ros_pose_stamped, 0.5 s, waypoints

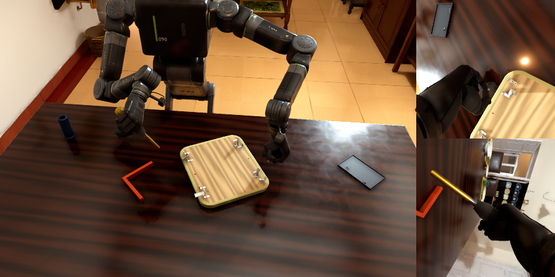R 549 -103 229, 48 -69 -54, 85 52 8, 0, tips 18 59 117, 26 46 123, 5 42 119, -10 39 73, -22 37 70. L 462 415 63, 3 -51 -86, -1 -86 51, 0, tips 18 -39 106, 19 -52 108, 6 -44 65, -10 -42 57, -22 -41 52. Base. Camera 1299 286 943, -73 -8 -68, -11 99 -1
right_pose: {position: {x: 0.5489, y: -0.1030, z: 0.2290}, orientation: {x: 0.443, y: 0.758, z: -0.204, w: 0.434}}
right_gripper: {position: 0.0000}
right_thumb: {thumb_x: 0.0176, thumb_y: 0.0591, thumb_z: 0.1166}
right_index: {index_x: 0.0255, index_y: 0.0464, index_z: 0.1226}
right_middle: {middle_x: 0.0049, middle_y: 0.0415, middle_z: 0.1190}
right_ring: {ring_x: -0.0099, ring_y: 0.0386, ring_z: 0.0731}
right_little: {little_x: -0.0219, little_y: 0.0368, little_z: 0.0701}
left_pose: {position: {x: 0.4621, y: 0.4145, z: 0.0629}, orientation: {x: 0.964, y: 0.000, z: 0.017, w: 0.265}}
left_gripper: {position: 0.0000}
left_thumb: {thumb_x: 0.0179, thumb_y: -0.0392, thumb_z: 0.1058}
left_index: {index_x: 0.0191, index_y: -0.0520, index_z: 0.1076}
left_middle: {middle_x: 0.0063, middle_y: -0.0443, middle_z: 0.0648}
left_ring: {ring_x: -0.0105, ring_y: -0.0420, ring_z: 0.0573}
left_little: {little_x: -0.0220, little_y: -0.0409, little_z: 0.0520}
base: {forward: 0.0000, left: 0.0000, turn_left: 0.000}

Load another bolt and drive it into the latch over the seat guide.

right_pose: {position: {x: 0.5484, y: -0.1027, z: 0.2298}, orientation: {x: 0.444, y: 0.759, z: -0.203, w: 0.431}}
right_thumb: {thumb_x: 0.0235, thumb_y: 0.0680, thumb_z: 0.1116}
right_index: {index_x: 0.0201, index_y: 0.0367, index_z: 0.1173}
right_middle: {middle_x: 0.0050, middle_y: 0.0423, middle_z: 0.1195}
right_ring: {ring_x: -0.0099, ring_y: 0.0406, ring_z: 0.0657}
right_little: {little_x: -0.0209, little_y: 0.0390, little_z: 0.0597}
left_pose: {position: {x: 0.4699, y: 0.3409, z: 0.0777}, orientation: {x: 0.915, y: -0.144, z: 0.021, w: 0.376}}
left_thumb: {thumb_x: 0.0185, thumb_y: -0.0423, thumb_z: 0.1045}
left_index: {index_x: 0.0200, index_y: -0.0495, index_z: 0.1065}
left_middle: {middle_x: 0.0063, middle_y: -0.0443, middle_z: 0.0652}
left_ring: {ring_x: -0.0102, ring_y: -0.0418, ring_z: 0.0578}
left_little: {little_x: -0.0217, little_y: -0.0409, little_z: 0.0518}
base: {forward: 0.0000, left: -0.0002, turn_left: 0.000}
